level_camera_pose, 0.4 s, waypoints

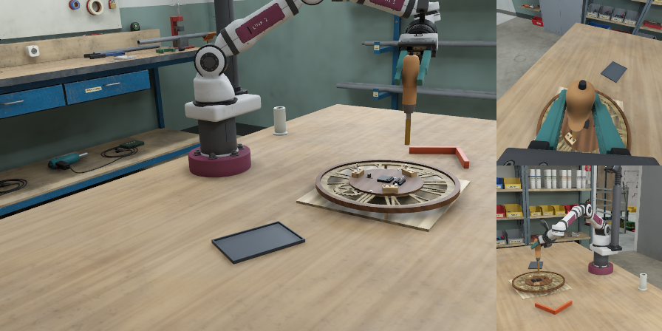R 334 178 1063, -38 51 -77, -90 0 45, 34. Camera 428, -2 31 95, 100 6 0
R584544516462551423410500545034

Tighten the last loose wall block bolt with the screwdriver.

R584547516461551423411500545000
